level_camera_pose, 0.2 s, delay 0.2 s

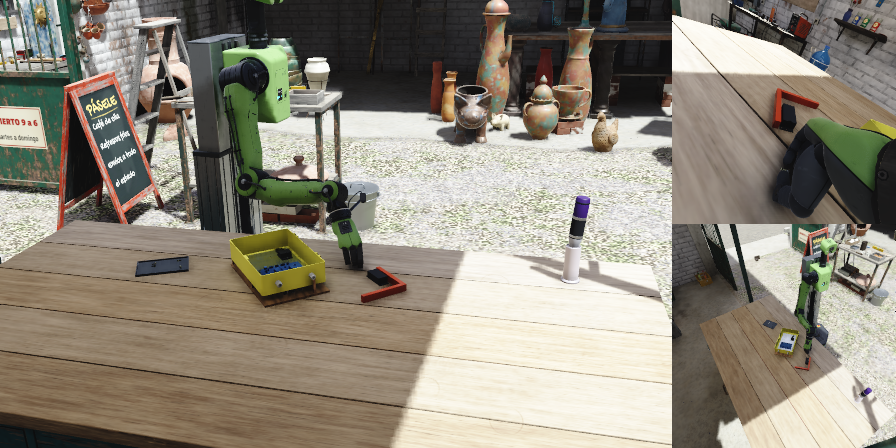R 39 833 1792, 16 99 5, 18 2 -98, 3, tips 18 34 106, 18 60 108, 6 44 74, -10 40 66. Base. Camera 1590, -1 37 93, 100 3 0
R510708698516599505518502402003t500500500i500500500m500500500r500500500 B500500500

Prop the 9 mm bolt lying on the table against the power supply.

R510710698516599504518501402002t500500499i500499499
